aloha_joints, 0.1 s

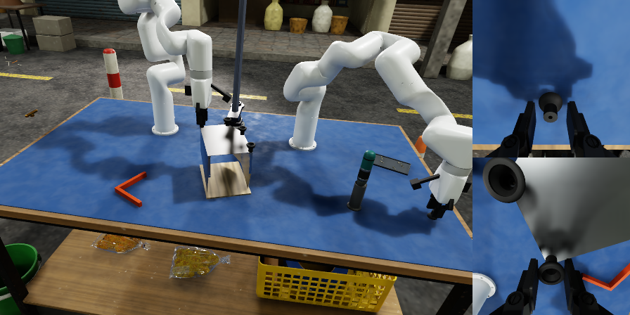R joints 53 -18 -9 136 -3 62 -44, 334 -73 221, 0 0 -100, 100 0 0, 31. L joints -24 39 -25 98 21 48 -149, 472 751 43, 0 0 -100, -100 0 0, 35. Camera 1356 196 705, -84 -11 -53, -15 99 4
[-0.420, 0.683, -0.444, 1.706, 0.375, 0.836, -2.599, 0.39, 0.919, -0.309, -0.153, 2.372, -0.053, 1.078, -0.775, 0.35]

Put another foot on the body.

[-0.420, 0.683, -0.443, 1.706, 0.375, 0.836, -2.599, 0.00, 0.919, -0.309, -0.153, 2.372, -0.053, 1.078, -0.775, 0.52]
